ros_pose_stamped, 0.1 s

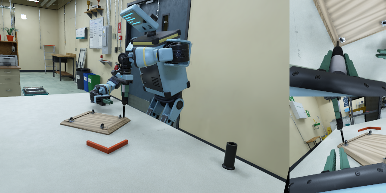R 449 90 78, -17 98 -4, 99 17 0, 12. L 444 278 171, -1 0 -100, 0 -100 0, 31. Base. Camera 1022 1359 419, -54 -81 -20, -84 54 6
right_pose: {position: {x: 0.4493, y: 0.0901, z: 0.0782}, orientation: {x: -0.463, y: -0.552, z: -0.448, w: 0.529}}
right_gripper: {position: 0.0116}
left_pose: {position: {x: 0.4437, y: 0.2782, z: 0.1707}, orientation: {x: -1.000, y: -0.002, z: 0.004, w: 0.002}}
left_gripper: {position: 0.0311}
base: {forward: 0.0000, left: 0.0000, turn_left: 0.000}

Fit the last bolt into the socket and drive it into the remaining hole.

right_pose: {position: {x: 0.4500, y: 0.0908, z: 0.0779}, orientation: {x: -0.463, y: -0.552, z: -0.448, w: 0.529}}
left_pose: {position: {x: 0.4429, y: 0.2789, z: 0.1617}, orientation: {x: -1.000, y: -0.002, z: 0.002, w: 0.001}}
left_gripper: {position: 0.0003}
